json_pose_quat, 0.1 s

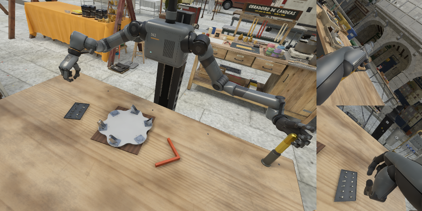R 561 -329 206, 0 1 -100, 100 0 0, 2, tips 17 33 108, 25 60 109, 6 44 75, -13 40 67. L 377 748 243, 90 -42 11, -42 -91 -8, 0, tips 67 -95 79, 27 -81 105, 6 -85 111, -16 -79 106. Camera 1036 405 690, -72 -30 -63, -46 88 11
{"right": {"position": [0.561, -0.329, 0.206], "rotation": [0.003, -0.708, -0.706, -0.004], "gripper": 0.002, "thumb": [0.017, 0.033, 0.108], "index": [0.025, 0.060, 0.109], "middle": [0.006, 0.044, 0.075], "ring": [-0.013, 0.040, 0.067]}, "left": {"position": [0.377, 0.748, 0.243], "rotation": [0.132, 0.646, -0.171, 0.732], "gripper": 0.000, "thumb": [0.067, -0.095, 0.079], "index": [0.027, -0.081, 0.105], "middle": [0.006, -0.085, 0.111], "ring": [-0.016, -0.079, 0.106]}}

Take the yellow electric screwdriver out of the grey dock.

{"right": {"thumb": [0.017, 0.033, 0.107], "index": [0.025, 0.059, 0.109]}, "left": {"position": [0.379, 0.749, 0.225], "rotation": [0.136, 0.643, -0.172, 0.733], "index": [0.027, -0.080, 0.105]}}
